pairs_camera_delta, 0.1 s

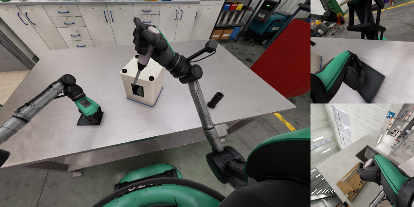R -62 -172 254, -80 14 -58, -32 -92 21, 0, tips 36 66 101, 20 36 70, 5 35 71, -9 30 68, -21 28 67. L -333 96 550, -13 71 69, -86 -42 28, 3, tips 18 -34 106, 18 -60 107, 6 -43 74, -10 -40 66, -22 -39 59. Base. Camera 509, 3 -59 -81

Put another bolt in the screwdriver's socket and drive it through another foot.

R: position x=-1 y=-1 z=+0 rotation rx=+0.2 ry=+0.2 rz=-0.1 thumb thumb_x=-2 thumb_y=+7 thumb_z=-3 index index_x=+2 index_y=+6 index_z=-18 middle middle_x=-1 middle_y=+7 middle_z=-15 ring ring_x=-1 ring_y=+10 ring_z=-20 little little_x=-2 little_y=+12 little_z=-20 | L: position x=-1 y=+3 z=+3 rotation rx=-0.2 ry=+0.0 rz=+0.1 grip=-3 thumb thumb_x=+1 thumb_y=-6 thumb_z=-2 index index_x=+1 index_y=+6 index_z=-2 middle middle_x=+0 middle_y=+0 middle_z=-3 ring ring_x=+0 ring_y=+0 ring_z=-3 little little_x=+1 little_y=+0 little_z=-3 | base forward=+0 left=+0 turn_left=+0.0
